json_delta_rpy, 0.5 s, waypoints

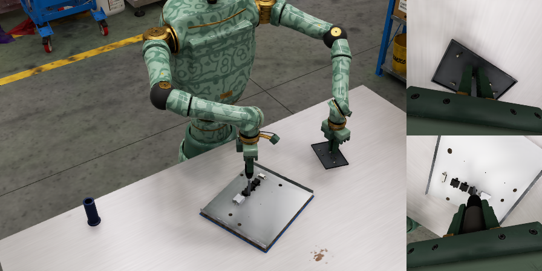R 555 -162 165, 0 1 -100, 86 -51 -1, 29. L 533 257 15, 0 0 -100, 100 5 0, 10. Base. Camera 1606 -897 1380, -68 36 -64, 51 86 -5

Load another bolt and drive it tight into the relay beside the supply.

{"right": {"position": {"x": -0.2, "y": -0.7, "z": -2.5}, "rotation": {"roll": -0.3, "pitch": 0.3, "yaw": 0.0}, "grip": 0.00}, "left": {"position": {"x": -0.5, "y": 0.2, "z": -2.0}, "rotation": {"roll": 0.0, "pitch": 0.0, "yaw": -0.1}, "grip": 0.06}, "base": {"forward": 0.0, "left": 0.1, "turn_left": 0.0}}
